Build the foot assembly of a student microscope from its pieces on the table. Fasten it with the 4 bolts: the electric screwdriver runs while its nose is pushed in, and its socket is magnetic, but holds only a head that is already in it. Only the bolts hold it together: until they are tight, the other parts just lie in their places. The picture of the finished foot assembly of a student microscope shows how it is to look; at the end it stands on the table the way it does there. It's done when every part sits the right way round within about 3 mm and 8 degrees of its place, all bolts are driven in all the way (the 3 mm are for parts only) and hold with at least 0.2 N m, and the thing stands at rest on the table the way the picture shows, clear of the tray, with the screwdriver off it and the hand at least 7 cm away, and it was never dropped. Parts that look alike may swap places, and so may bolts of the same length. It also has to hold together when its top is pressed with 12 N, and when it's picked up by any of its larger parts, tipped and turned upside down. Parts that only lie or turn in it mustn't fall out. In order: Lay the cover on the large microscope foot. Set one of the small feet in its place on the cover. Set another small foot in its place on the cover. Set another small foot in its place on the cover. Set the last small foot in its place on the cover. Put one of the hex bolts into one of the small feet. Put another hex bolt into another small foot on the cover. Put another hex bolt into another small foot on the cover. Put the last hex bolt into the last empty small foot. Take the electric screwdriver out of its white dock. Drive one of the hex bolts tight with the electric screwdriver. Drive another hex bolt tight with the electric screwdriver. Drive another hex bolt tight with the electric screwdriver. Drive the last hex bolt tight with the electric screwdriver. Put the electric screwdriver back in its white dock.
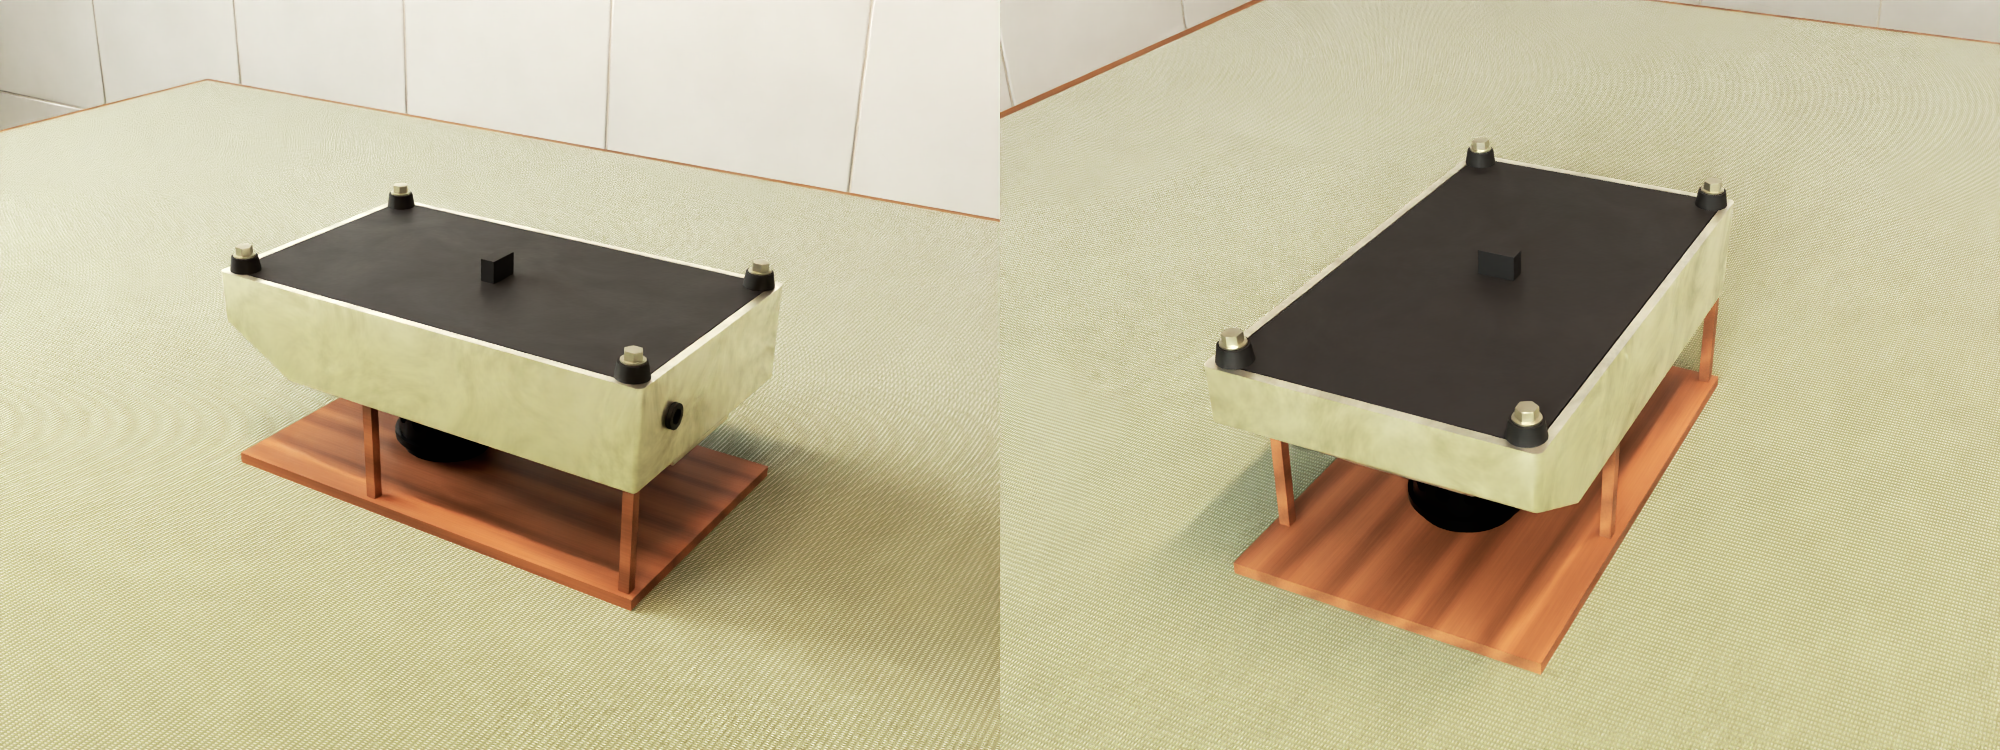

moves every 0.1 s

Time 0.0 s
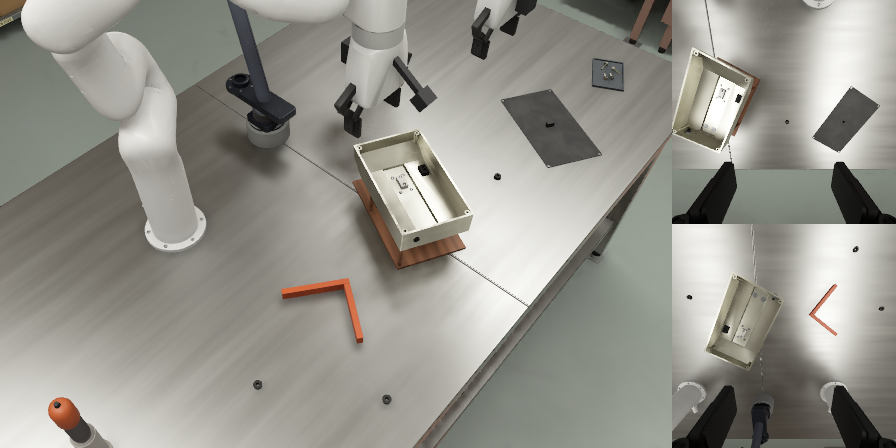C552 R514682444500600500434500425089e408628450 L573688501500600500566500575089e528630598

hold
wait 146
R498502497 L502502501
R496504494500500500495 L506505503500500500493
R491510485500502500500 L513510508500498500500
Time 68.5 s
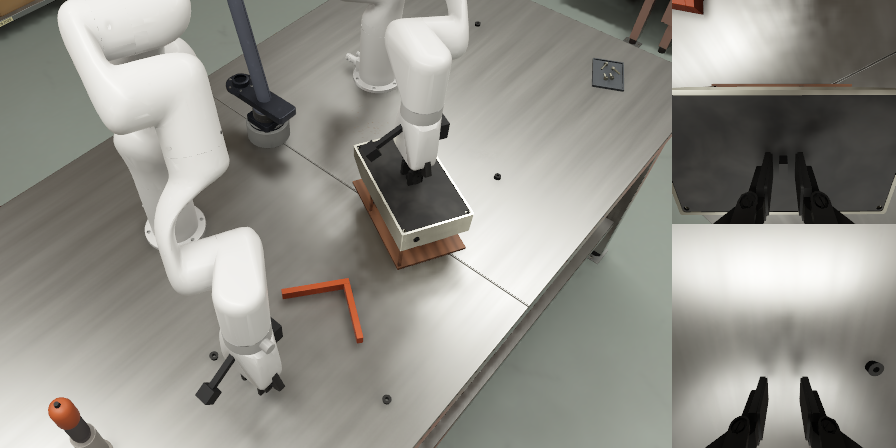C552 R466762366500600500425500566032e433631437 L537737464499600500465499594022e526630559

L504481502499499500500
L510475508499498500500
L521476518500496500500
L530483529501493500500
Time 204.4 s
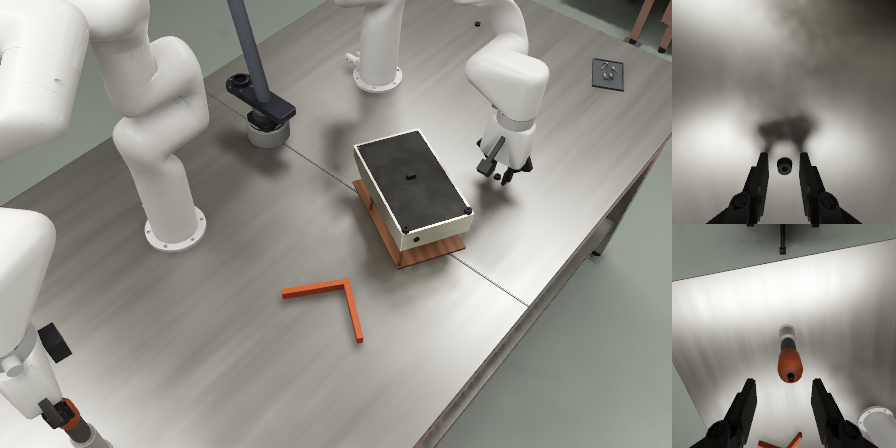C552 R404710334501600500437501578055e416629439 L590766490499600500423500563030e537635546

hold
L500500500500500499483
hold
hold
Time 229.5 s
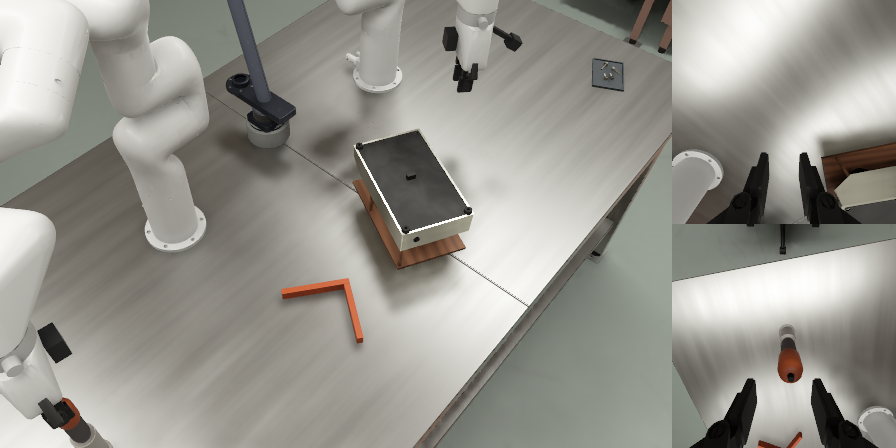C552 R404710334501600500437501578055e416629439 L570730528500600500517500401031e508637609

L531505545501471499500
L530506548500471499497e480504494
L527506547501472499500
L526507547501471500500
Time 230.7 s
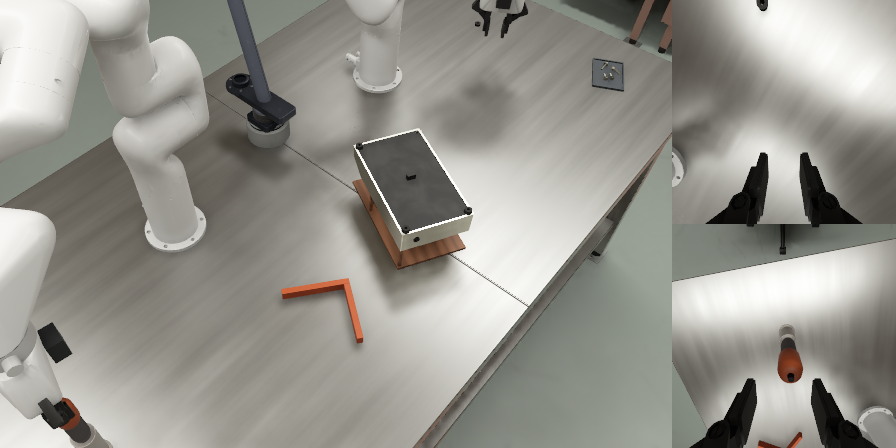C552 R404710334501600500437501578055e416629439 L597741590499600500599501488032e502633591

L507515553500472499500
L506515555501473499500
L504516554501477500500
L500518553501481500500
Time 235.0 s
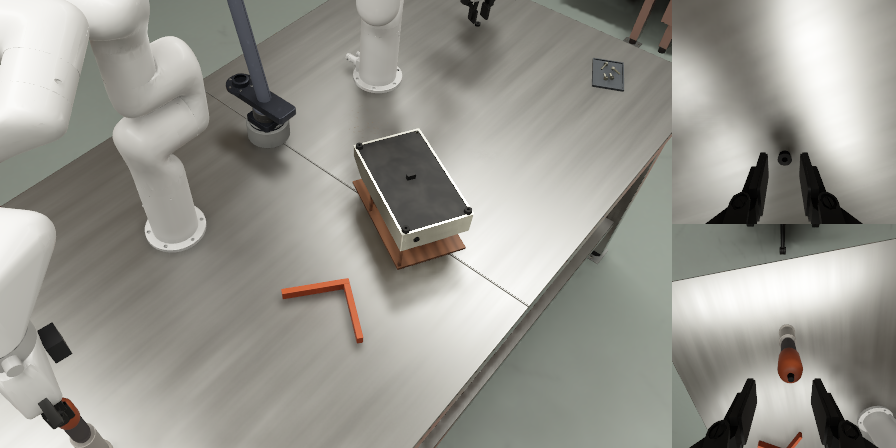C552 R404710334501600500437501578055e416629439 L597761635500600500590500543032e541629584

L499501501498500499500
L499502502495500498500
L498502503493500497500
L498502504493500496500
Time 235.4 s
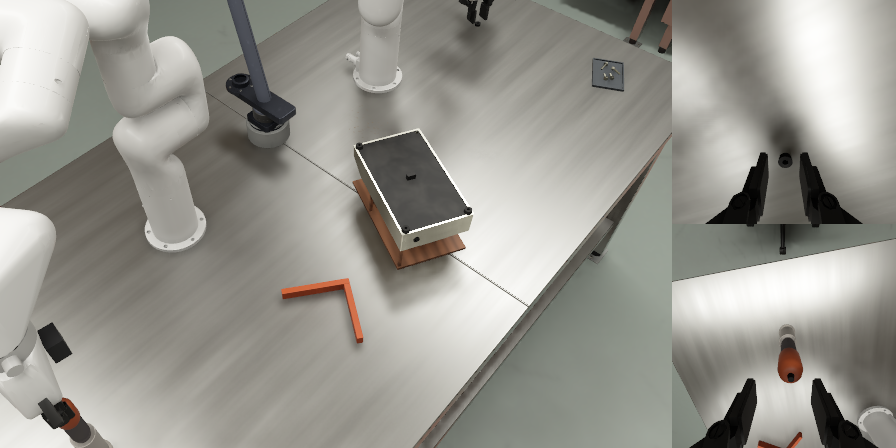C552 R404710334501600500437501578055e416629439 L596762635503600493590501543032e543630584

L498502504493500496500
L499503503494500497500
L500504503495500498500
L500505502497500498500
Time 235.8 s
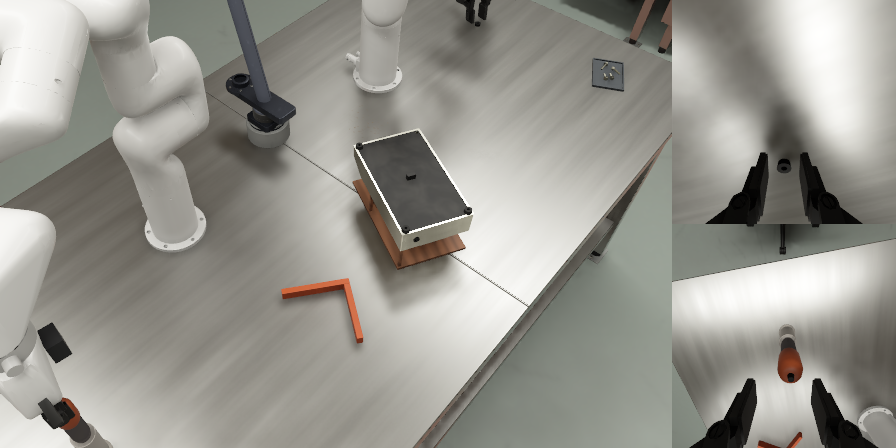C552 R404710334501600500437500578055e416629439 L596764637507599485590500543032e547631585

L500505500
L499505501
L501505500
L500504500
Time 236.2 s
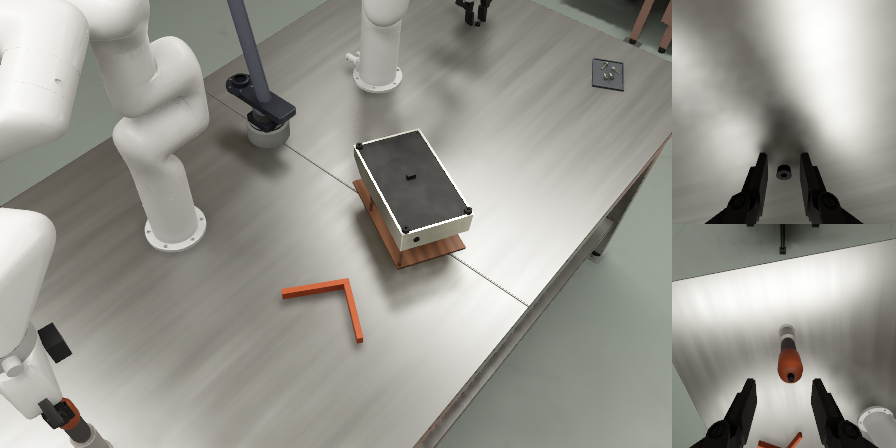C552 R404710334501600500437500578055e416629439 L596765637508598484590500543033e549632585

L500500500500500500497
L500500500500500500496
hold
hold
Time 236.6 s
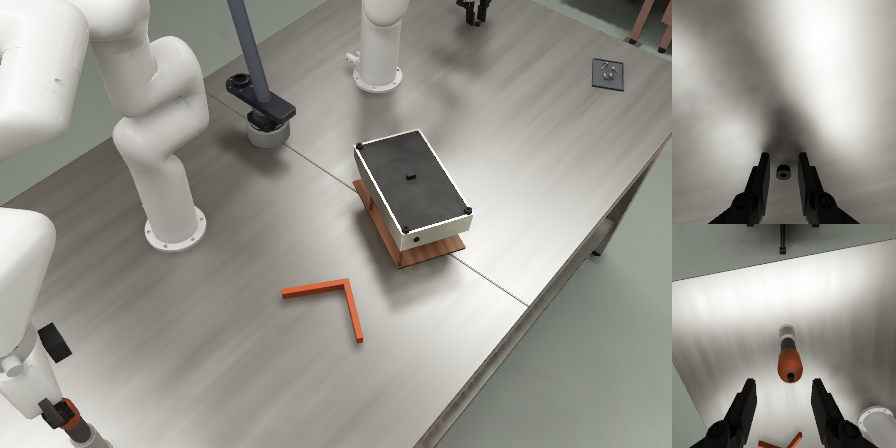C552 R404710334501600500437501578055e416629439 L596765637508598484590500543029e549632585

hold
hold
L500500499500500500503
hold
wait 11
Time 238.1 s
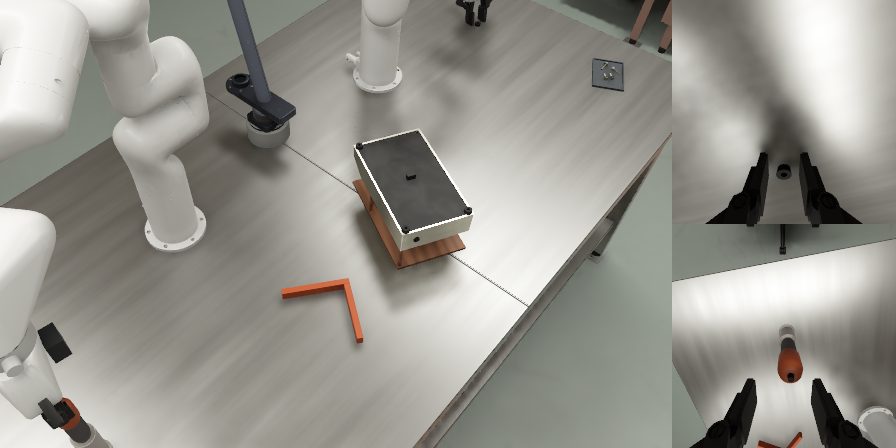C552 R404710334501600500437501578055e416629439 L596765637508598484590500543032e549632585

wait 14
L500500500500500500477
hold
hold
hold
hold
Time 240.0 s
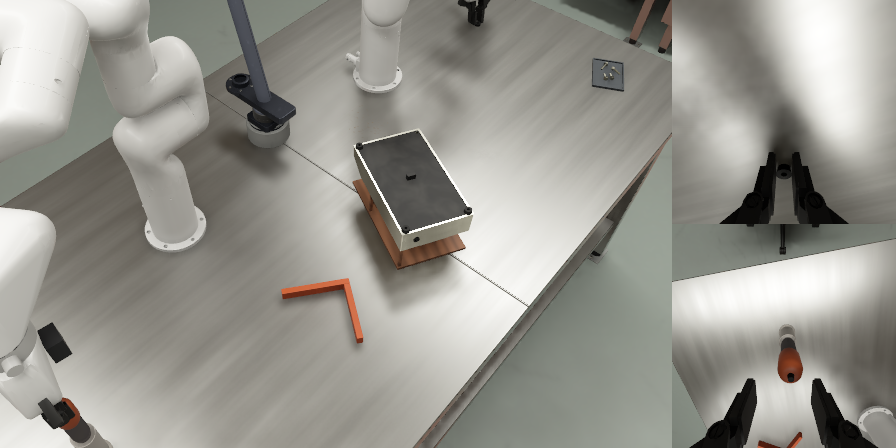C552 R404710334501600500437501578055e416629439 L596765637508598484590500543016e549632585

hold
hold
hold
hold
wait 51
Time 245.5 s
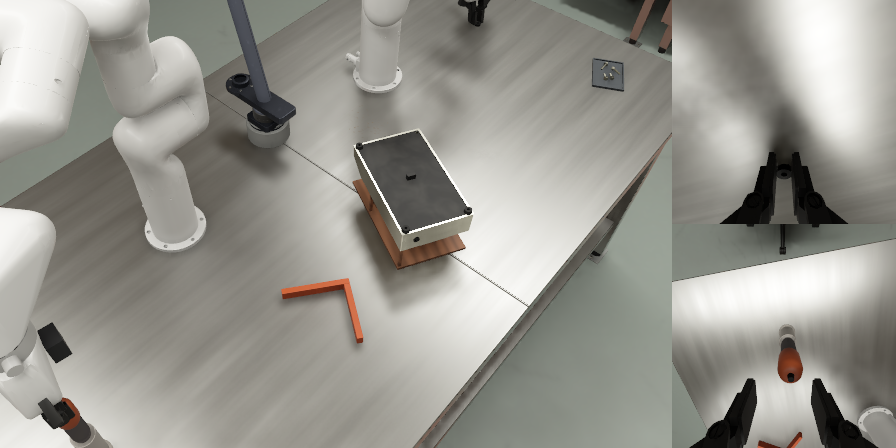C552 R404710334501600500437501578055e416629439 L596765637508598484590500543015e549632585

L500497500501500501500
L500492500503500502500
L500490500510499505500
L500492499518499509500
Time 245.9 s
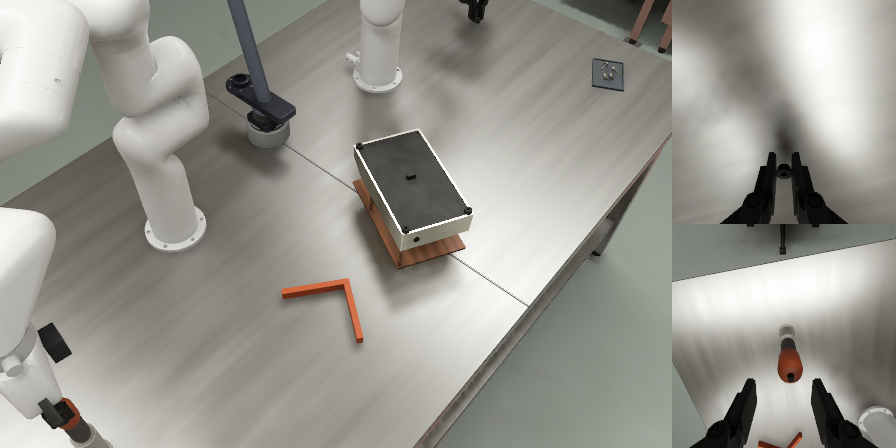C552 R404710334501600500437501578055e416629439 L595762637502600494590501544015e545630584

L502493496523499511500
L503494496524499512500
L502496494525499513500
L502497495526500514500e516503483
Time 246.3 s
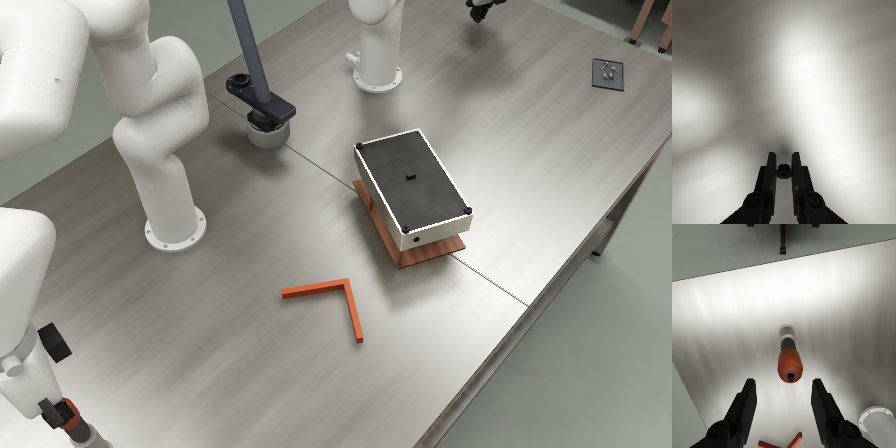C552 R404710334501600500437501578055e416629439 L596760635485595529589500546015e540629582

L502497497527499514500
L503497498527499513500
L503499497527499514500
L502501496526499514500
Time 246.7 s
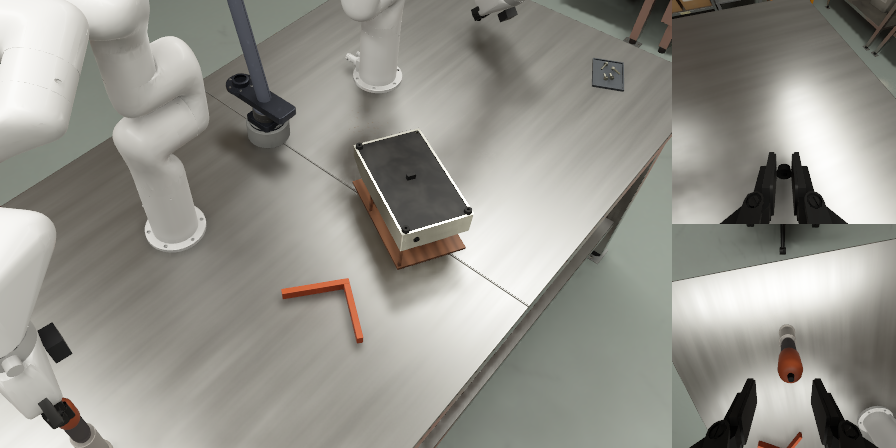C552 R404710334500600500437500578055e416629439 L597759634468573561588500547015e553633569

L503502495526499515500
L501503497525499514500
L503506496521499511500
L501508498514499508500
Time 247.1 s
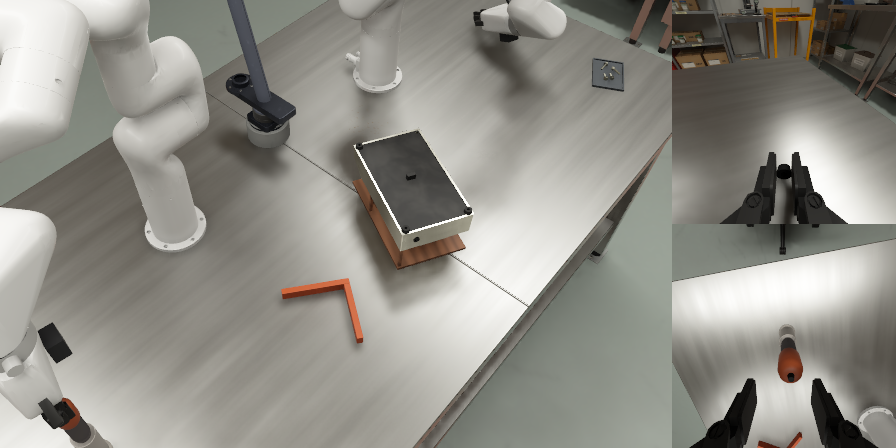C552 R404710334500600500437500578055e416629439 L598761633457543579588499548015e569648550

L501506500507500504500
R500500500
hold
hold
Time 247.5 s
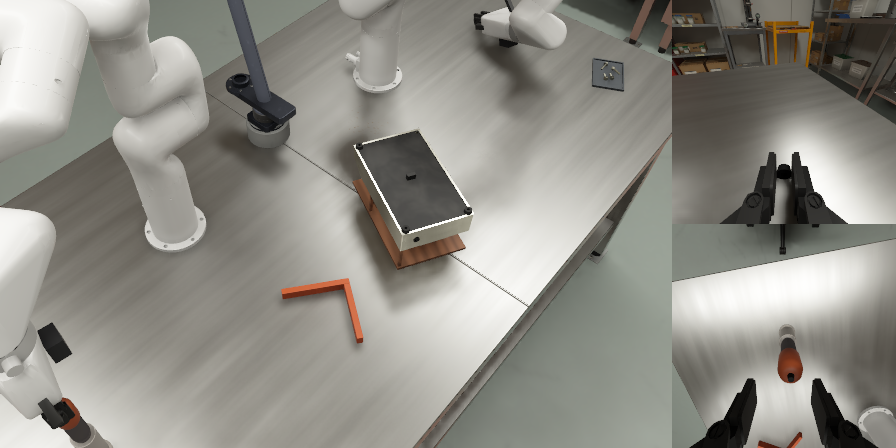C552 R404710334501600500437501578055e416629439 L598762632456539581588500548015e573653546

hold
R500500500
L500500500
hold
L500500499
L500501499
L500503499
L500504500
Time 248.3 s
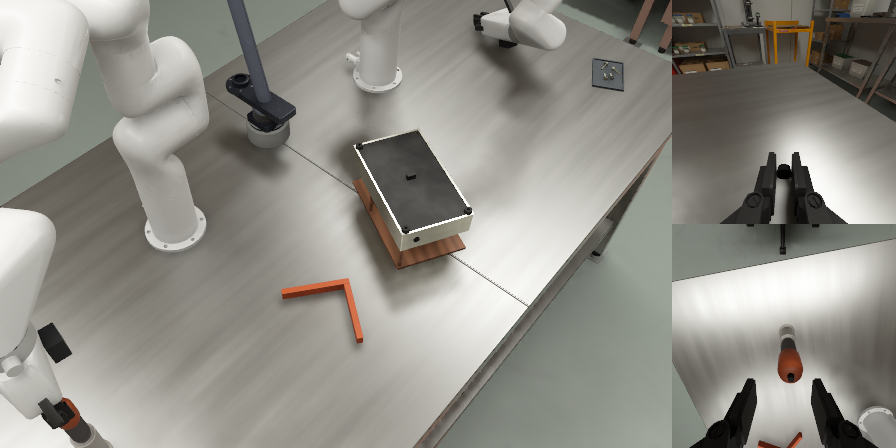C552 R404710334501600500437501578055e416629439 L598763632456539581588500548015e573653546

L500504500
L500500500
hold
hold
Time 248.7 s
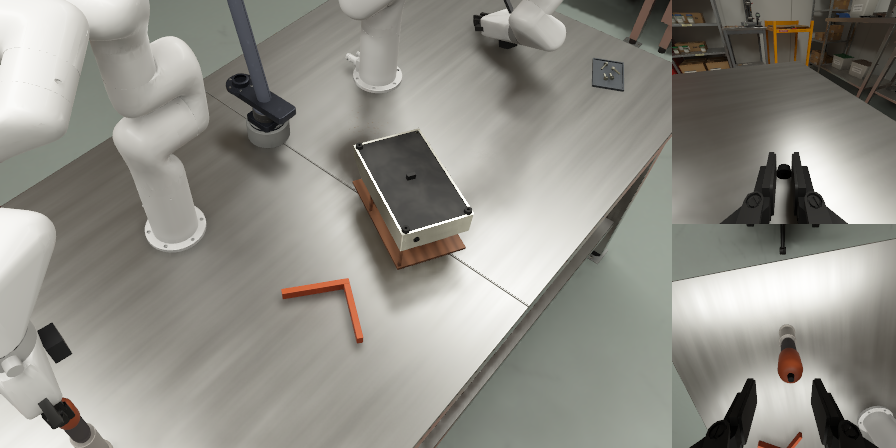C552 R404710334501600500437501578055e416629439 L598763632456539581588500548015e573654546

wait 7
L500500501500500500515
L500500501500500500513
hold
hold
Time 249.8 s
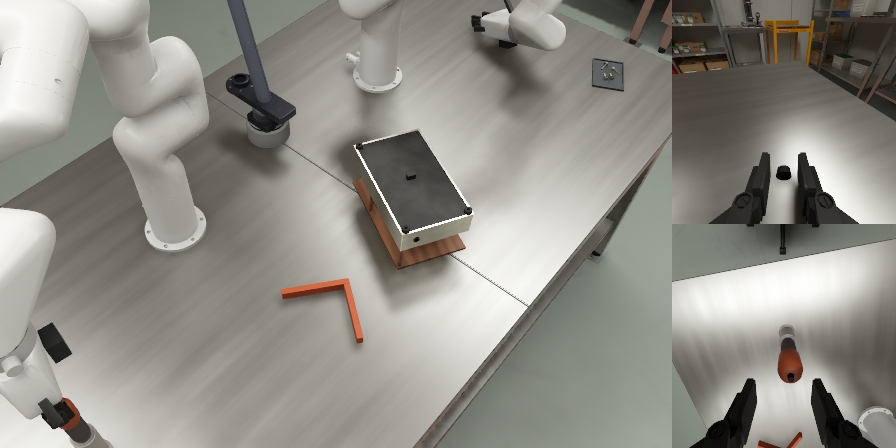C552 R404710334501600500437501578055e416629439 L598763632456539581588500548029e573654546

hold
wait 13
L500499500500500500504
L500498500498500499500
L500496500494500497500
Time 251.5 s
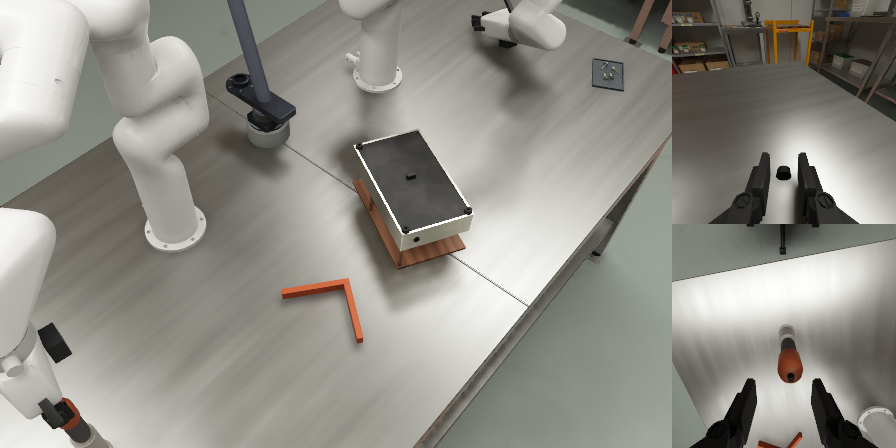C552 R404710334501600500437501578055e416629439 L598763632456540580588500548028e573653547

L499495502488499493500
L498496503482499490500
L497496504477500488500
L497496504475500486500
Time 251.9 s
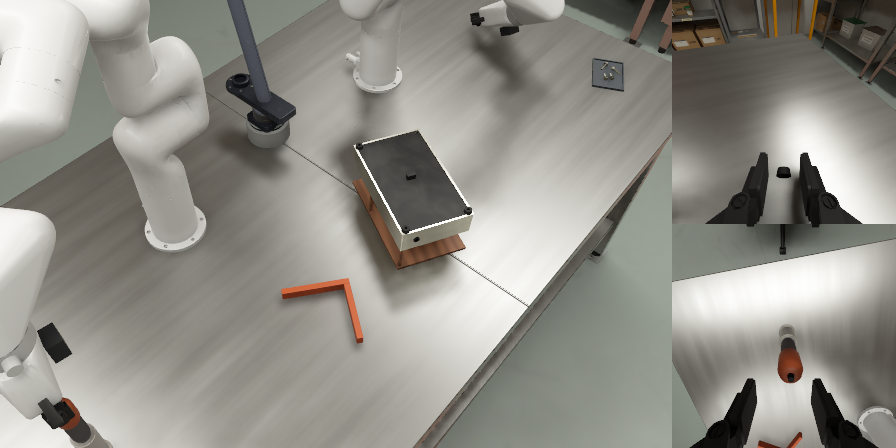C552 R404710334501600500437501578055e416629439 L598761633463563568588500548032e563640559

L496497505474500486500
L497499504474500486500
L497499504474500486500
L497499504474500486500
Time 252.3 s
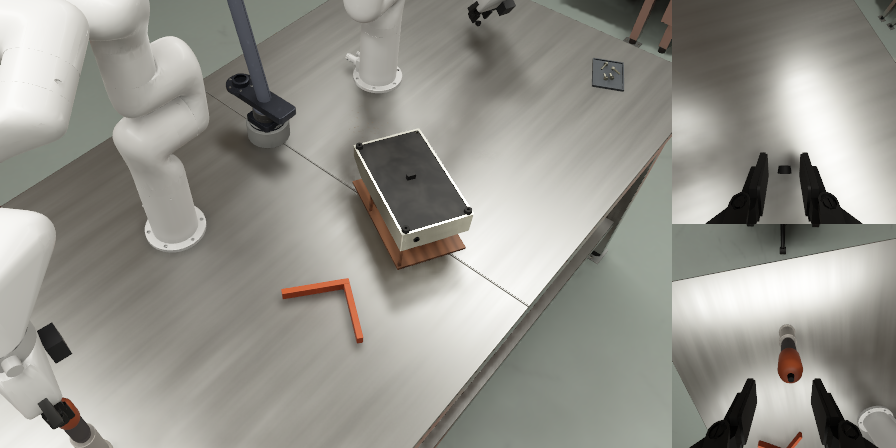C552 R404710334501600500437501578055e416629439 L596760635478589539588501548032e546630577

L497500503474500486500
L499500504475499485500
L498502504476499486500
L499502504479500488500
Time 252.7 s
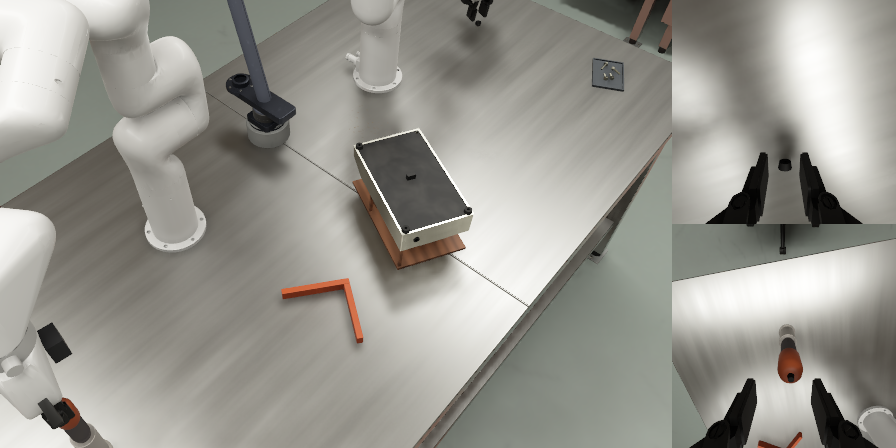C552 R404710334501600500437501578055e416629439 L595760636497600504587501548032e540629584

L499503502484500491500
L501502500490501494500
hold
L501500500499500499500
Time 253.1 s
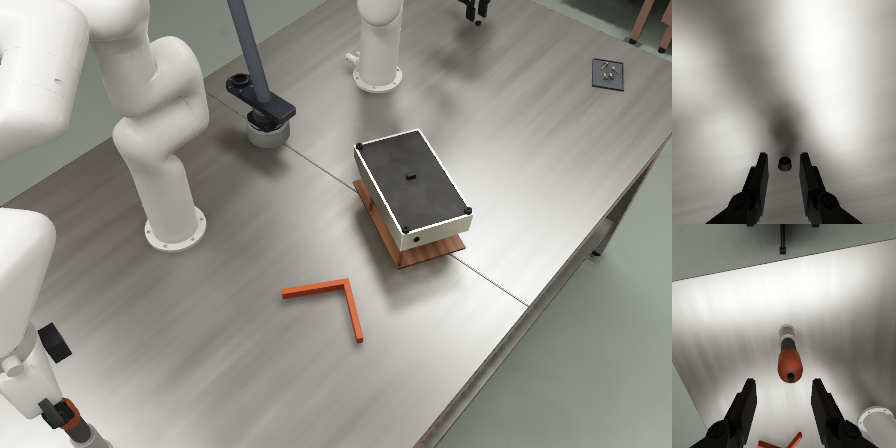C552 R404710334501600500437500578055e416629439 L595761637506599488588500548032e544630584

hold
L500500500
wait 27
L500501500
L500503501500501500500
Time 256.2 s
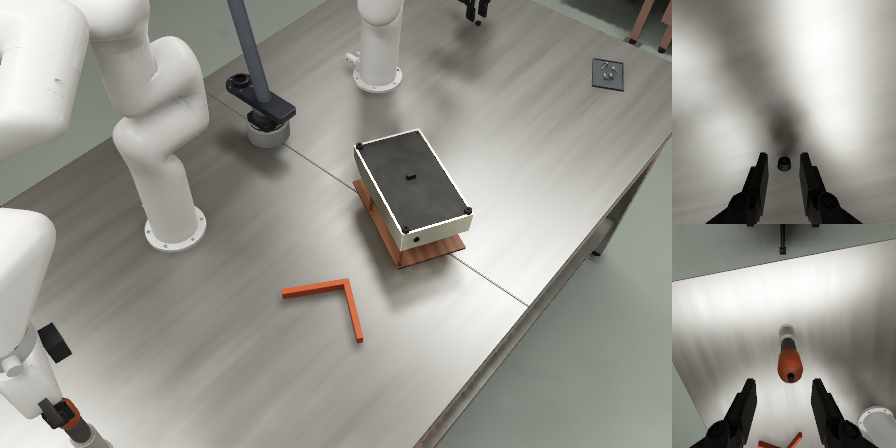C552 R404710334501600500437501578055e416629439 L595762637506599488588500548032e544630584

L500505501500502500500
L500505501
L500504500
L500504500
